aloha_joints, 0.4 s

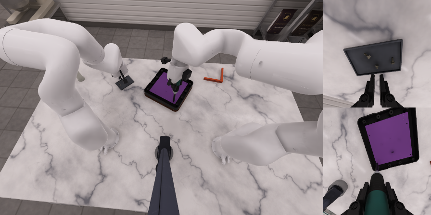R joints 30 -17 17 132 6 65 -4, 312 -38 242, -1 1 -100, 74 -67 -1, 34. L joints 46 9 -44 147 -7 16 -135, 485 334 53, 18 13 -97, -57 82 0, 10. Camera -98 5 787, 44 4 -90, 8 -100 0
[0.811, 0.153, -0.773, 2.570, -0.124, 0.287, -2.364, 0.11, 0.530, -0.304, 0.297, 2.296, 0.102, 1.140, -0.064, 0.38]

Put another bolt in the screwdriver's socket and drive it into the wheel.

[0.807, 0.166, -0.765, 2.573, -0.111, 0.276, -2.357, 0.11, 0.530, -0.305, 0.297, 2.293, 0.102, 1.144, -0.065, 0.00]
